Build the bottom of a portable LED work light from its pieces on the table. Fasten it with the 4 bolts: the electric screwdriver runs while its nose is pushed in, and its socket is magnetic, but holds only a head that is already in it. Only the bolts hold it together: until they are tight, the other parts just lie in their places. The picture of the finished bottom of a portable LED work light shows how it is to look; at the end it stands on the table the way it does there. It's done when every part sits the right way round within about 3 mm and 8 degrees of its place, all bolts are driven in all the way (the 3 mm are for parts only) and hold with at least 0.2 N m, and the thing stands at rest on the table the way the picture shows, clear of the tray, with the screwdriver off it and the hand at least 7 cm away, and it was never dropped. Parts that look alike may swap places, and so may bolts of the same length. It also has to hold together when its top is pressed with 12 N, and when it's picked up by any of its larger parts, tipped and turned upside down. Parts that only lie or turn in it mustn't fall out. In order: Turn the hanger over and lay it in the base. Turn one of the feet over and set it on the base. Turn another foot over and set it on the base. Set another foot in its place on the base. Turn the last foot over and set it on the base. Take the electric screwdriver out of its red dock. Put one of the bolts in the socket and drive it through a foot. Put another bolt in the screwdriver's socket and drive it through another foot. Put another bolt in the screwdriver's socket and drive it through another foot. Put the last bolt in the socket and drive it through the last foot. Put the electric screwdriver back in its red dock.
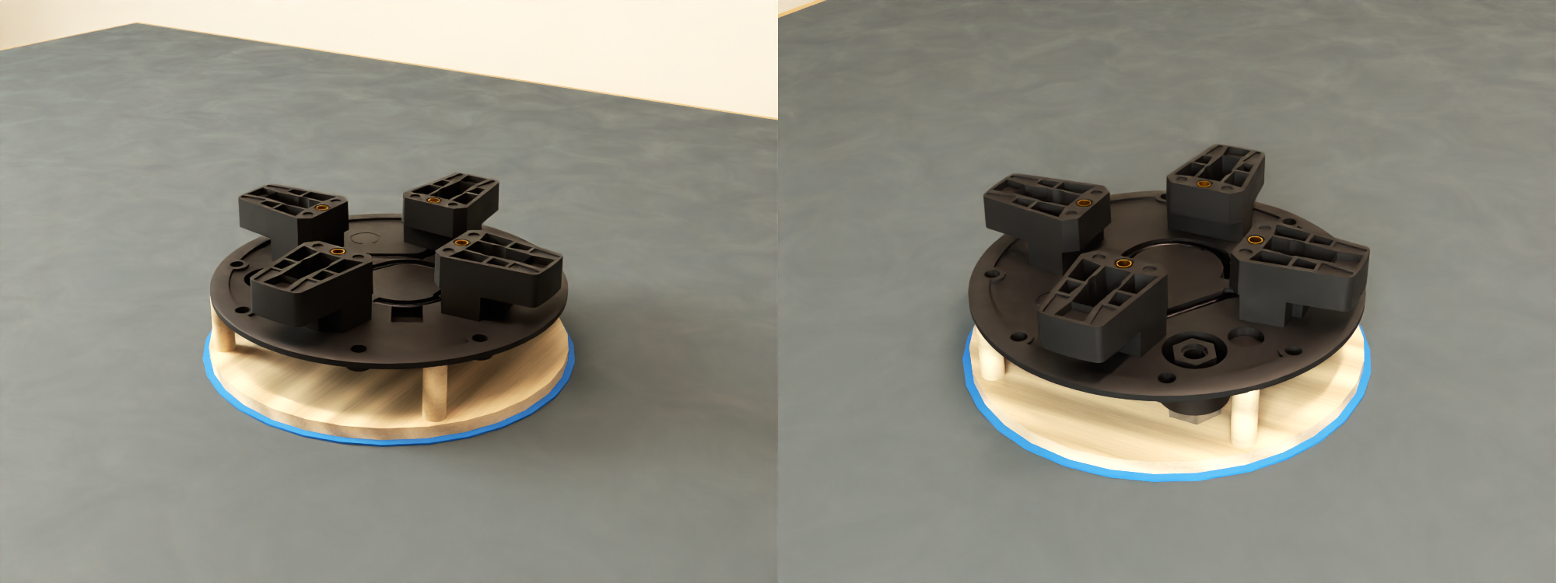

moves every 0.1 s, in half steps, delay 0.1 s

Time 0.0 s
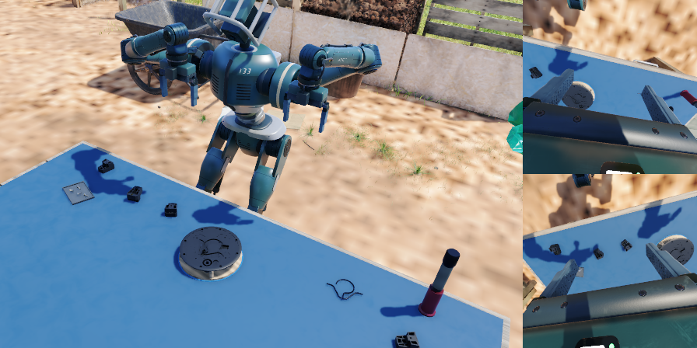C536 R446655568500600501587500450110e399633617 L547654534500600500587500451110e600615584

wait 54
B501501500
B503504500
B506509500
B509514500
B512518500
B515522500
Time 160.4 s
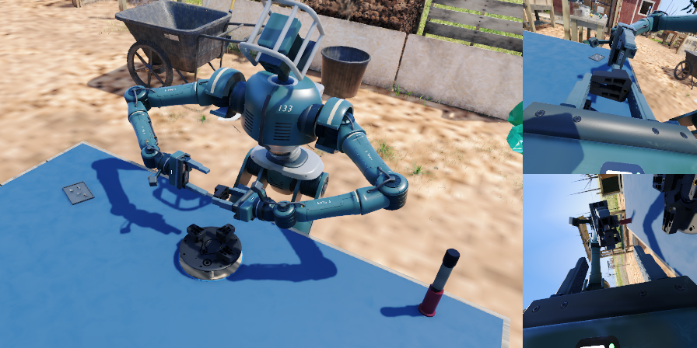C536 R473693508586508449489599498074e403673603 L484695493415516550551502586056e604669474

R465518538490492554500 L473532466466502455500
R464518539490488554500 L474530465466502455500
R464520539491486552500 L477528464468502454500e409390511
R466520540493484553500 L479528465468504454500
R463518541494482552500 L480528466467504453500
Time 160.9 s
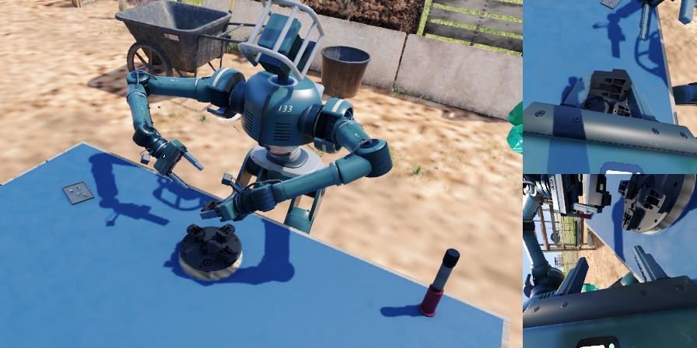C536 R463699519577545455444581485074e402662614 L477703484433563539555506584056e585641472

R460516542495478550500 L481526464466504455500e400438531
R458518541496476551500 L482526462468506454500e406472527
R457518540499474550500 L482526462469506453500e408496524
R458518543500472548500 L481524464468506454500e409514522
R458516543501470547500 L481524464470506455500e412530521
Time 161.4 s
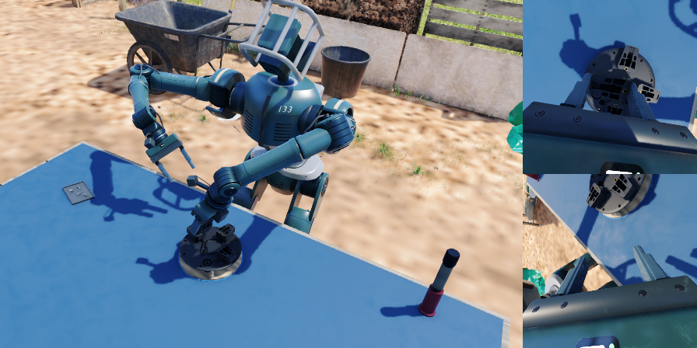C536 R452703530556576468418546467074e404658621 L472710473470594517562505579056e558629480

R460514542505468544500 L484542468475506458500e414550518
R460512542508468543500 L486562472480504466500e425564515
R459514544509466544500 L493562484489504480500e455560507
R457514547510464543500 L498550495495502493500
R459512544512464539500 L500528500
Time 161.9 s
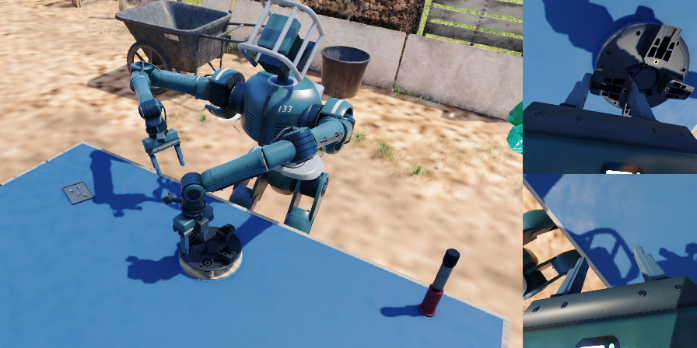C536 R440707542526595485420513442074e404656622 L469723466500600500566500575056e538642484

R461510540516466537500 L500510500
R469508531514474528500
R478506522510480519500
R488502514507490511500
R495500504
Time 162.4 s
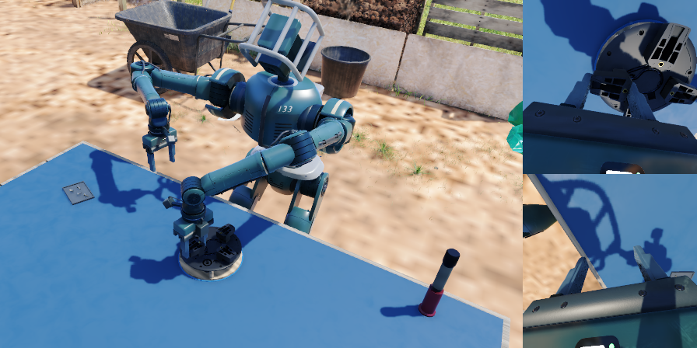C536 R432710551502600499435501424074e404656622 L469725466500600500566500575056e537644484

R500500500500500500500
hold
hold
hold
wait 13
L500508500498500503500
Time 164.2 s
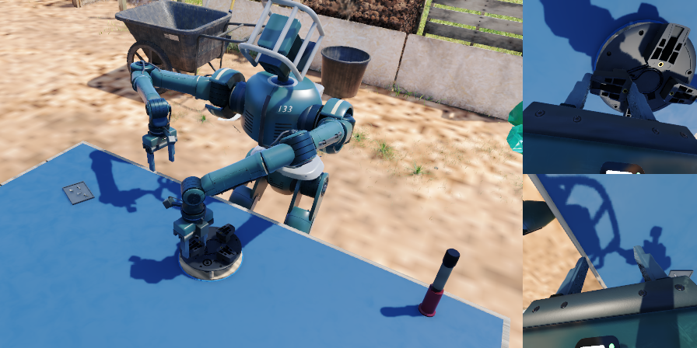C536 R431710551501600500435501424074e404656621 L469725466500600500566500575056e537644484

L500516500498500508500
L500520500499498511500
L498518499498498512500
L498516499498500508500
L500512500
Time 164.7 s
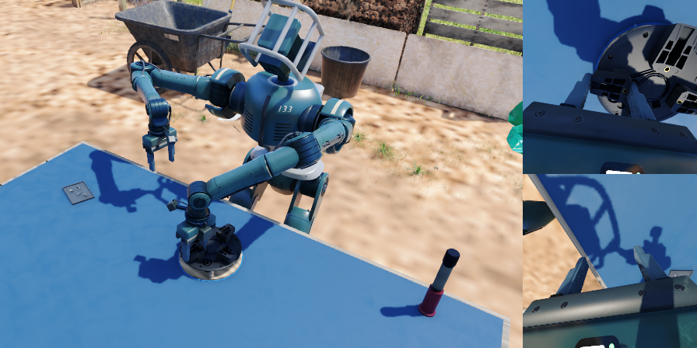C536 R431709551501600500435501424074e404656621 L469730466491600498565507576056e540644482

L503508499
L504504498
L506504497
L508506498
L507506499498500499500
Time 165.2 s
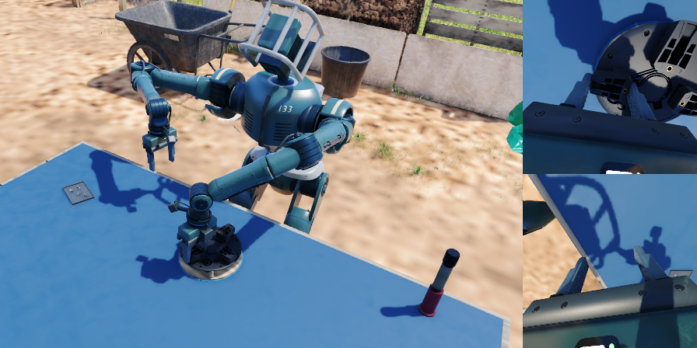C536 R431709551501600500435500424074e404656621 L469731466491600498565508576056e541645481

L506506501496500495500e497506501
Re501494498 L505508503495500493500
L506508506e497510498
L504508505501500494500
L502508504507500492500
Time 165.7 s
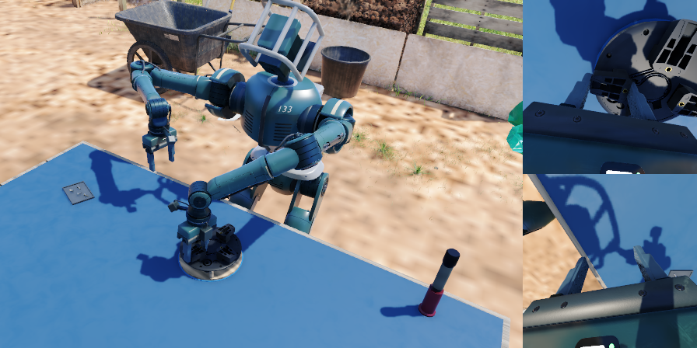C536 R431710551501600500435501424074e404655621 L469731466493600494565509575056e541645481

L502508504509500492500
L503508502508500493500
L502508501
hold
L500506500
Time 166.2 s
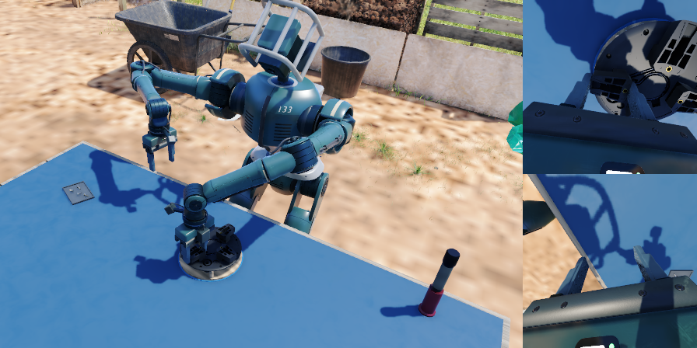C536 R431709551501600500435500424074e404655621 L469731466498600499565502576056e539649482

hold
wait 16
L502504501
L502502501500498500514
L502502501501498498509
hold
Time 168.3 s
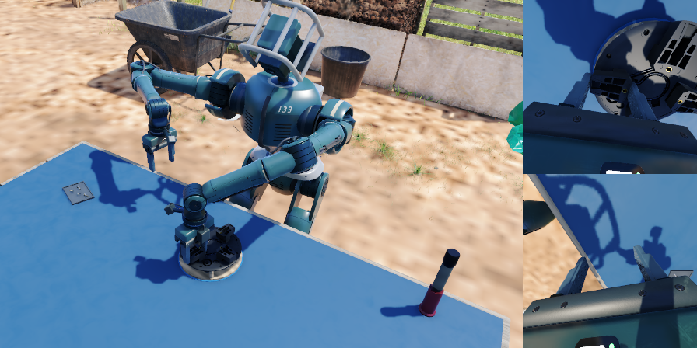C536 R431710551501600500435501424074e404655621 L469731466499600500565501576063e538649482

hold
hold
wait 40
R500494500e500490500 L500492500
R500480500e500474500 L500478500
R500464500e500462500 L500464500
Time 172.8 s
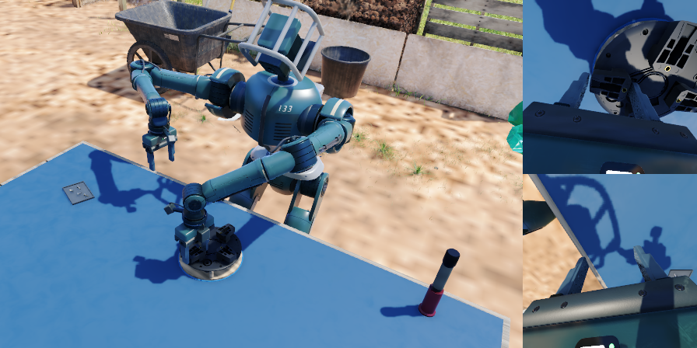C536 R431708551501600500435501424074e404655621 L469730466499600500565500576065e538648482

R500456500e500456500 L500458500
R500456500e500456500 L500458500
R500466500e501464498 L500466500
R500482500 L500482500
hold
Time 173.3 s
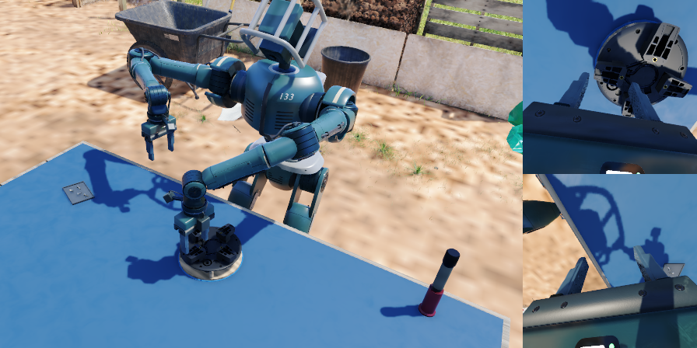C536 R431698551501600500435500424074e404644621 L470720466499600500565501576065e538638482

hold
hold
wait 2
B499497500
B498490500
B497481500
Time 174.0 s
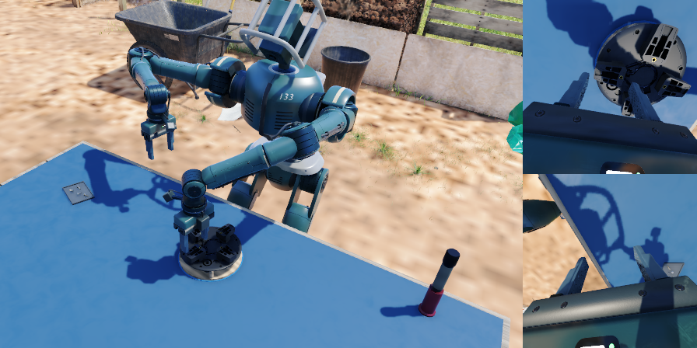C536 R431698552501600500435501424074e404643622 L469719467499600500565501576065e538637483

B496475500
B495473500
B496475500
B497481500
B498489500
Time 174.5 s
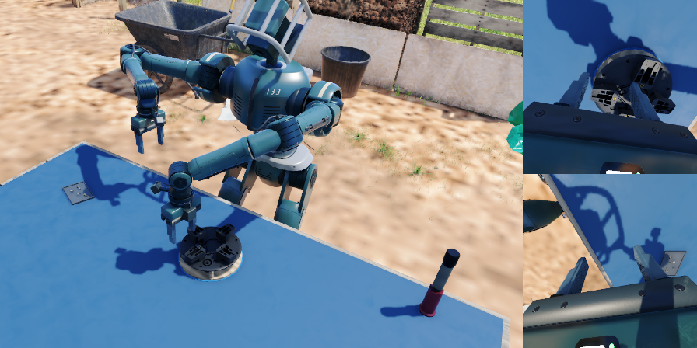C536 R420698560501600500435500424074e394643630 L458719475499600500565501576065e528637491

L501500498
hold
hold
hold
hold
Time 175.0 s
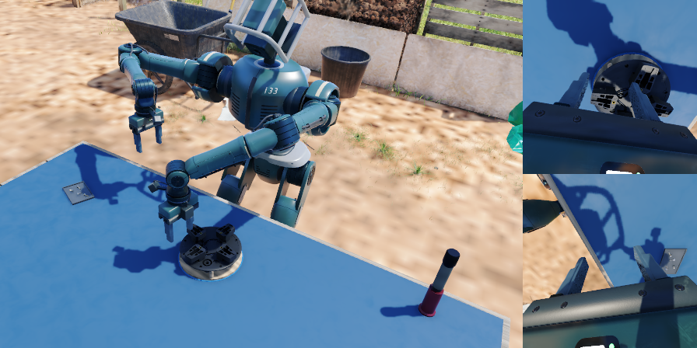C536 R419698561501600500435501424074e392643632 L457719476499600500565501576065e526637493

hold
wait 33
L500498500500500500495
R487506499 L503484499
R470514497500498500500 L511468497
R448522494500496500500 L540464490500502500500
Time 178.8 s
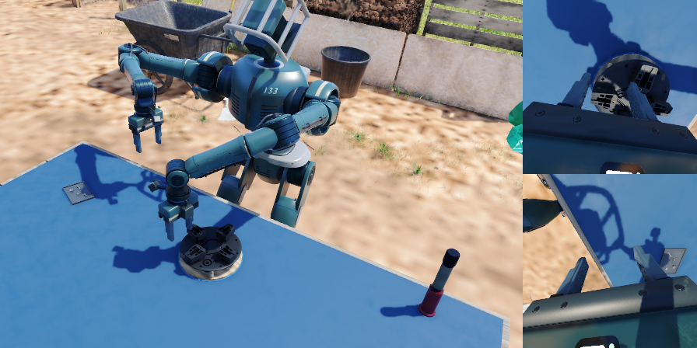C536 R418698561501600500436501424074e392644632 L457718476499600500565500576060e526637492

R429528492500494500500 L572470483500504500500
R418534490500494500500 L591474478500504500500
R413538492500494500500 L598474477500504500500
R410538493499494502500 L598478477501504498500
R411536491499494502500 L598482477501504498500
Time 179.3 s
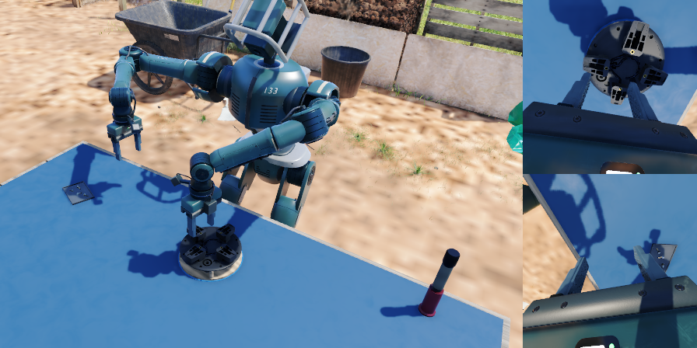C536 R399706559502600500439501420074e392646634 L476710472499600499567501574060e546627486

R414536490499494502500 L601482477501504498500e598494489
R416538489499494502500 L601480477501504498500
R417536488499494502500 L600480478501504498500
R416534489500492500500e493498464 L598480477500504500500e601514504
R414534490500492500500 L600480474500504500500
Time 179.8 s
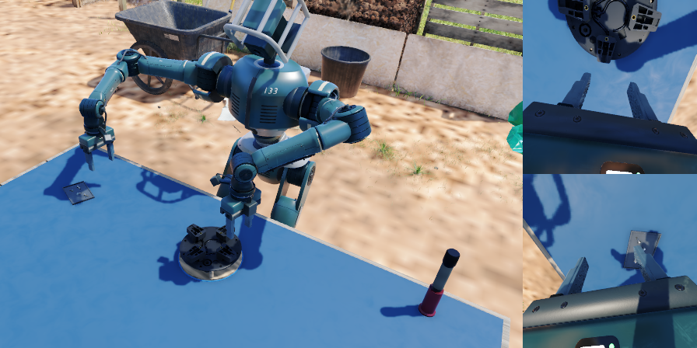C536 R375717556501600500444500417074e391648629 L504704465499600500570501572060e573624485

R411532486499494502500 L603480473501504498500
R417540488499494502500 L599478476501506498500e588522522
R425546490499494502500 L596480476
R451546493 L596482476501504498500
R481540494 L595480478501504498500
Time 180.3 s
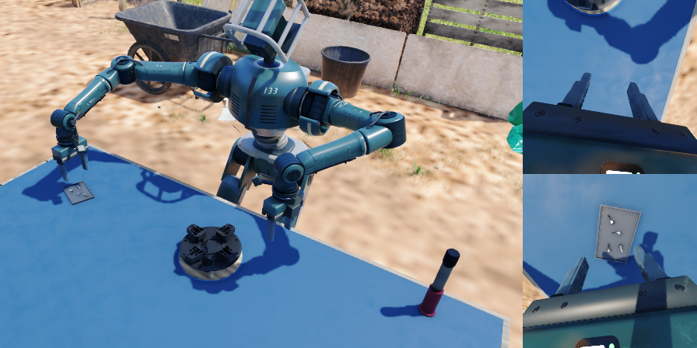C536 R352728554501600500450501414074e390651615 L531698459499600500573501568060e599630490

R498526496 L598478477499504497500
R501510498 L600478478498504499500
L598478477500504500500
L598478477501504498500
L598478477501504498500
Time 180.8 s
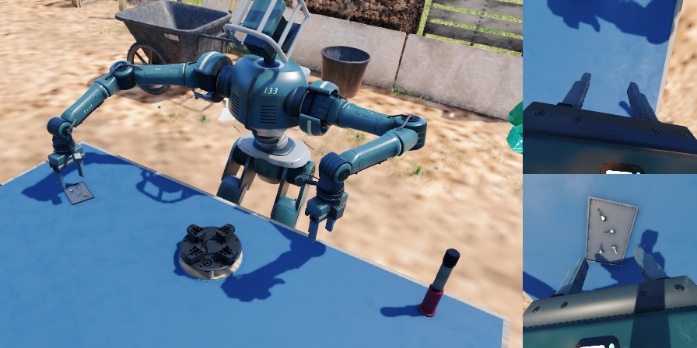C536 R350733553501600500450500413074e390654612 L558692453499600500576501565060e617637500

L600478478501504498500
L600480478498504499500
L601480477498504499500
L602480475501504498500
L600482474501504498500
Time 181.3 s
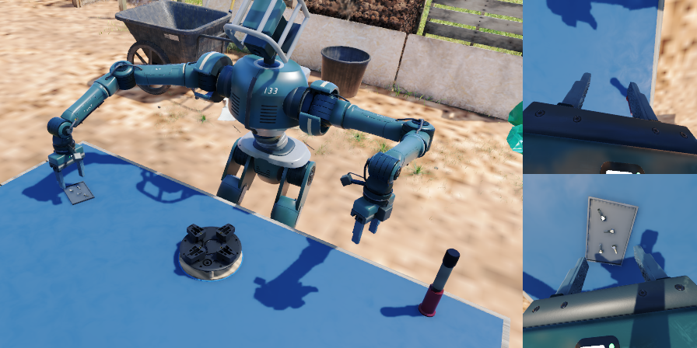C536 R350733553501600500450500413074e390653612 L586687446499600499578501562060e627644509

L597484475
L596486476498502499500
L596490476
L597494475499502497500
L597496475e492482491
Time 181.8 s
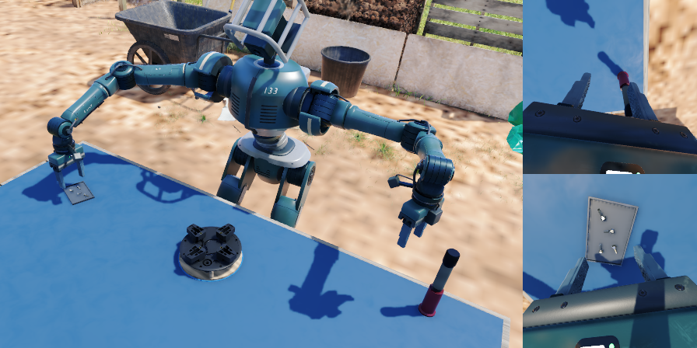C536 R350733553501600500450500413074e390653612 L613683440499600500580501560060e629646512

L597496475
L582496477
L558498482
L532498488
hold
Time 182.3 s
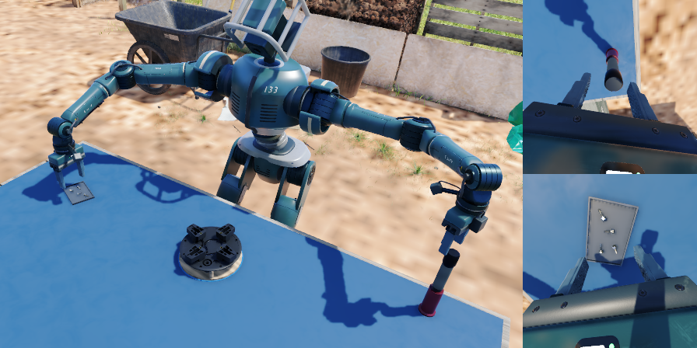C536 R350734553501600500450500413074e390653612 L636682435499600500580501560060e626642508

hold
hold
hold
hold
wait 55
R500500500500500500460
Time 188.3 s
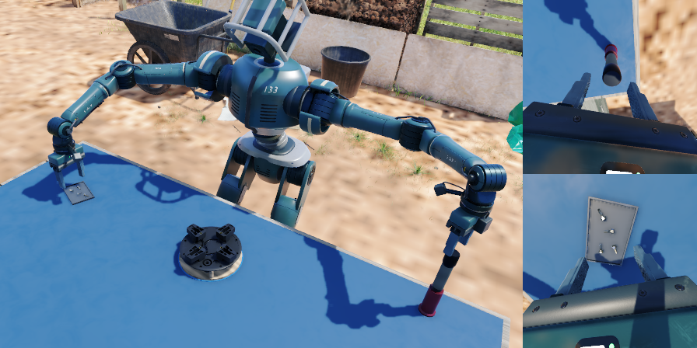C536 R350733553501600500450500413074e390653612 L638682434500600499580500560060e625641507

R501500498500510500460 L503514502
R503502499500522500460 L505530503
R505504498500536500460 L505548503
R508506498500548500460 L502560501
R509506496500554500464 L500564500
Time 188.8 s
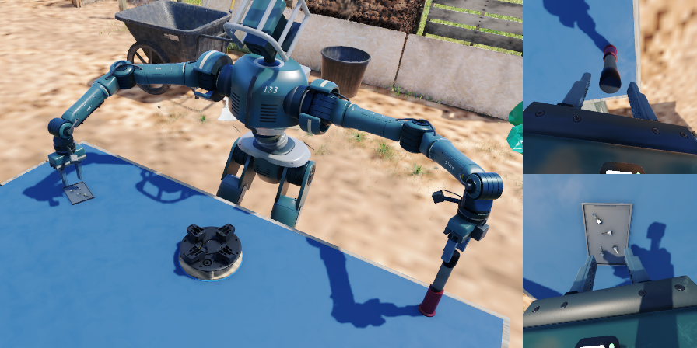C536 R350734553501600500433500426041e390653612 L639690434500600500580500560060e626643508

R507506495500556500500 L501560498
R507508495500556500500 L501550498
R509508496500556500500 L500540500499500502460
R510506499500556500500 L499522502500502500460
R510506499500556500500 L500508500500502500460
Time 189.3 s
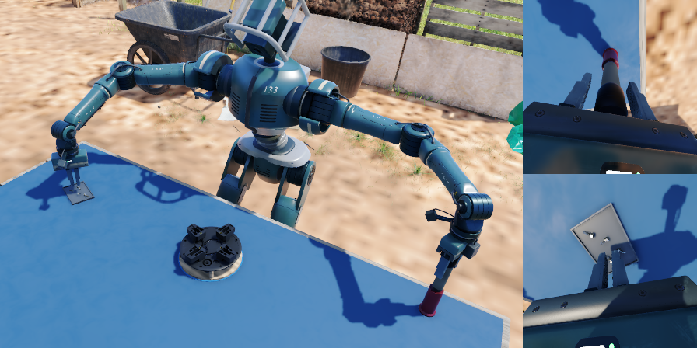C536 R353736552500600499404500470009e390653612 L639704434500600500580500560053e627646509

R509508496500556500500 L498500499500500500460
R507508495500556500500e499496493 L500500500500500500461
R507506495500556500500
R507506495500556500500
R509508496500556500500
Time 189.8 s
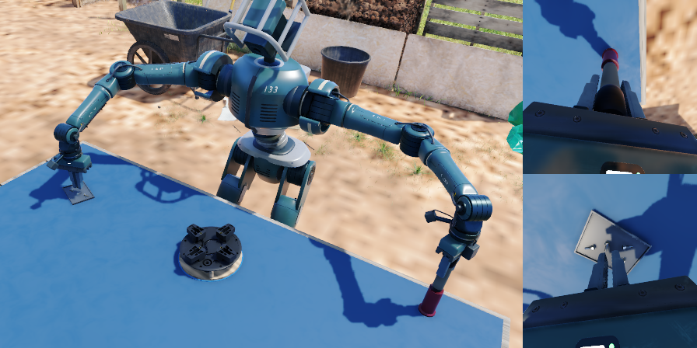C536 R355738551500600499403500524009e390653611 L639704434500600500581500559035e627646509

R508506498500554500500
R505504498500544500500
R504504498500530500500
R504502498500516500500
hold
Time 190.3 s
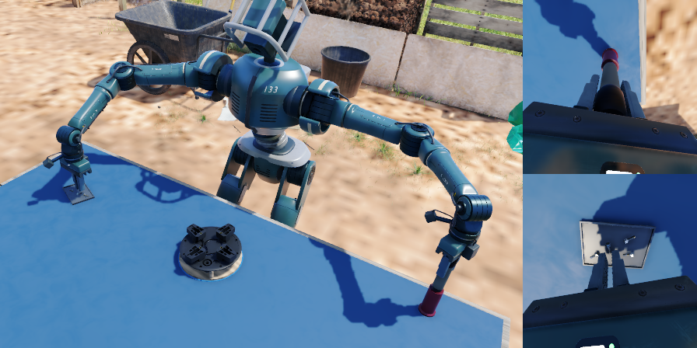C536 R357739550500600499420500560009e390654611 L639704434500600500581500559035e627646509

hold
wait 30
R498502499
R498506499500502500500
R500510500500504500500
R499510502500504500500
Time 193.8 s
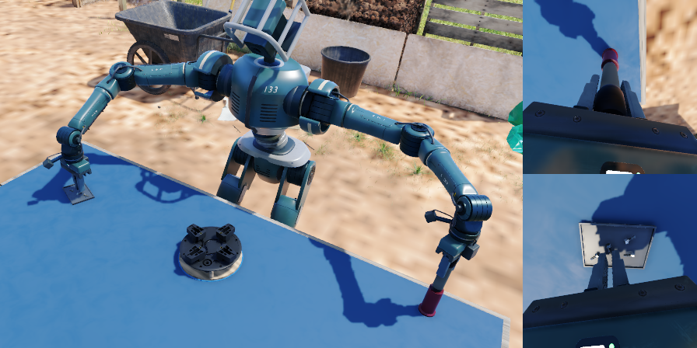C536 R356740550500600499421500561009e390654610 L639704434500600500581500559035e627646509

R499510502
R500508500500502500500
R500508500
R500508500
R500510500
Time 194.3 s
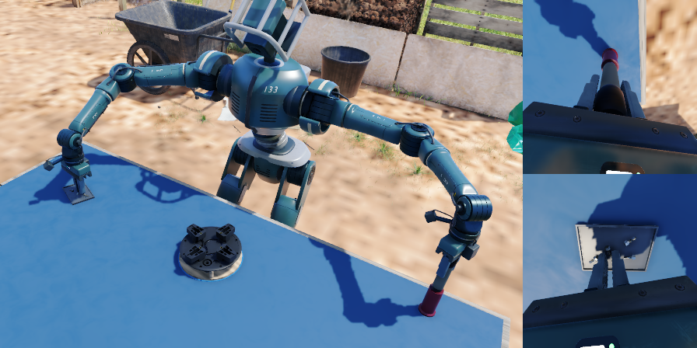C536 R356742550500600499422500563009e390655610 L639704434500600500581500559035e627646509

R500510500
R500508500
hold
hold
R501502498500500500491
hold
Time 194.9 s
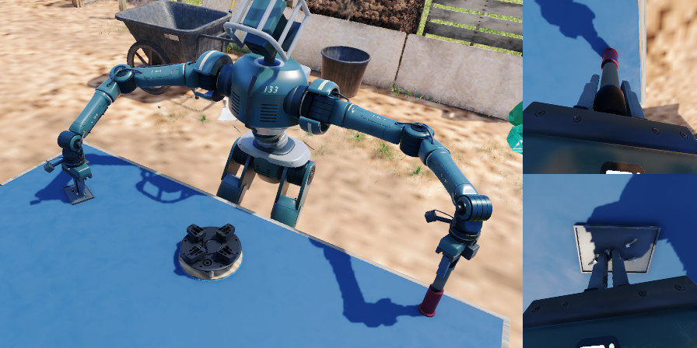C536 R356744550500600499422500563009e390656609 L639704434500600500581500559035e627646509

R500502500
R500500500
hold
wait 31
R500490500 L500494500
R500470500 L498482499
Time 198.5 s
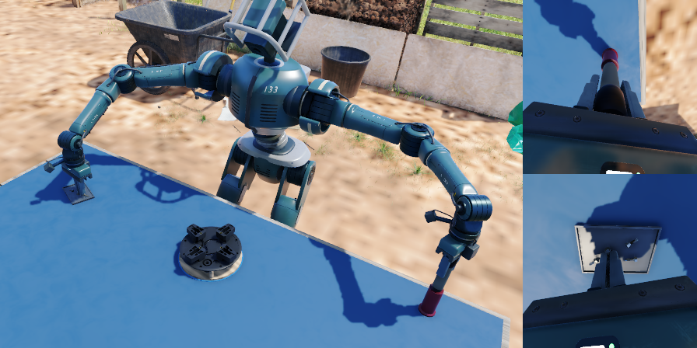C536 R357744550500600499422500563002e390656609 L639704434500600500581500559035e627646509

R508446498498496496500 L498468499
R522426494495490493500 L500454500
R543434485489480487500 L500444500
R568460477482468478500 L500434500
R583484471477460476500 L500426500
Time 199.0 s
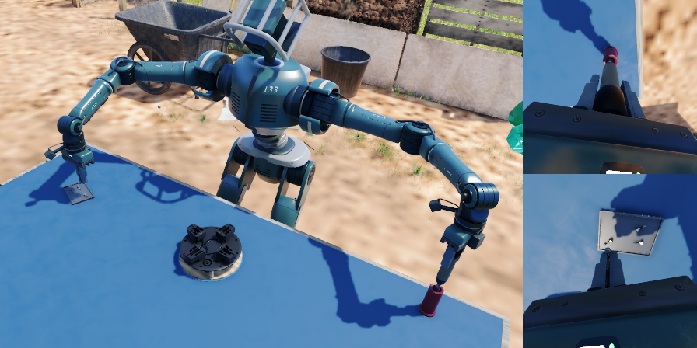C536 R364728548507599493416510553002e390651615 L639693434500600500581500559035e627645509

R587496471473458475500 L500422500
R588500470470460476500 L487434507
R587500469469462478500 L462452518
R586498470465462480500 L438472529
R586498470462462481500e502510508 L418486539
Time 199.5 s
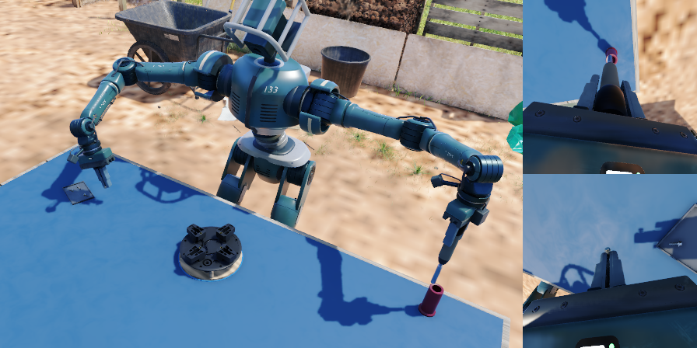C536 R388727539534591475408538512002e390653621 L633676437500600499581500559035e626642508

R586498470461464483500 L407496542
R587500471460466485500 L401500541
R588502474458468485500 L401502541e505518507
R585498472455470486500e502524501 L401498541
R583494471454470488500 L403500542
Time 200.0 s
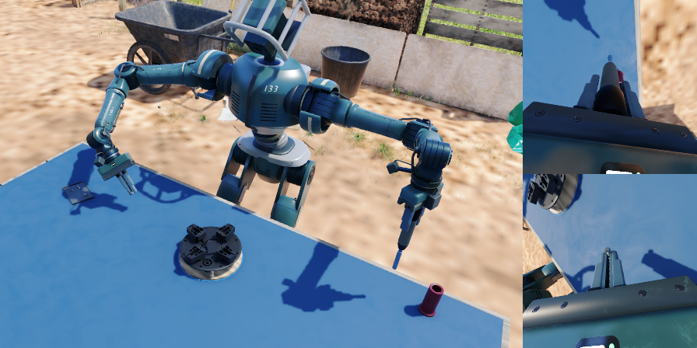C536 R412727531557571459418546466002e391658622 L608676448501600499581500559035e631646514

R583492471453472490500 L403500542
R585496475450476490500 L405502543
R584494474449478492500 L406502541
R583492476449480492500 L406502541
R580492476448484494500 L403502542e481474478
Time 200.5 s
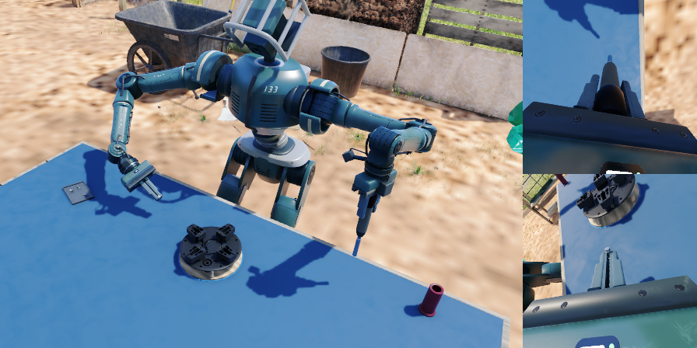C536 R435725523574544449435528430002e392667620 L582676459500600499581500559035e630646513

R580496472450488495500 L402498543
R583500467455490495500 L404496544
R572504467468494496500 L404500544e463464468
R550506473485498498500e511532472 L404500544
R528504484 L404498544
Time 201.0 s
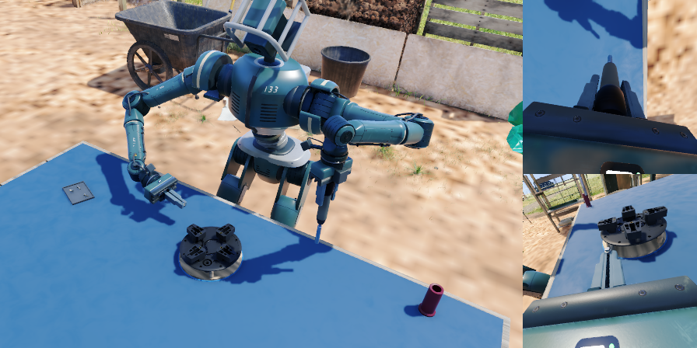C536 R456725515581519444442502418002e398683615 L556676470500600499581500559035e623638505

L401498545
R501500498 L399500544
L400500542
L401500541e418458465
L401500541
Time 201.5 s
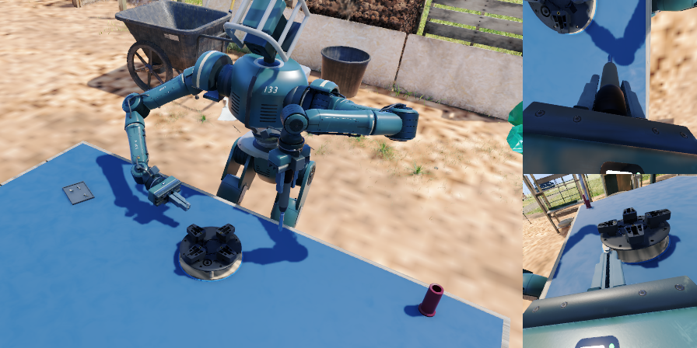C536 R459725514580519444442501418002e398685612 L529676482500600499581500559035e606627494

L403500542
L402500543e405470481
L402502543
R499500502 L403502542
L403502542e400482498
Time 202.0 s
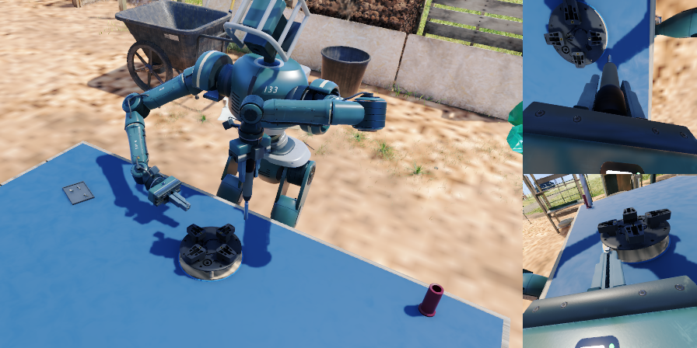C536 R458725514580519444443501418002e398685612 L503677493500600499581500559035e580618488

L403500542
L403498542
L405496543
L407496542e404492524
L410498541
